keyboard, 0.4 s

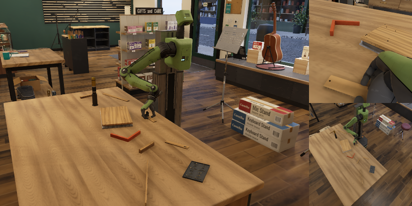R -25 753 1733, 25 90 -36, -84 1 -54, 12, tips 17 26 107, 17 64 108, 6 43 74, -10 40 66. Base. Camera 750, 0 34 94, 100 -1 0

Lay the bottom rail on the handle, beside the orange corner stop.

> x12 thumb 1 6 -1 index 1 -5 -2 middle 0 0 -5 ring 0 0 -4
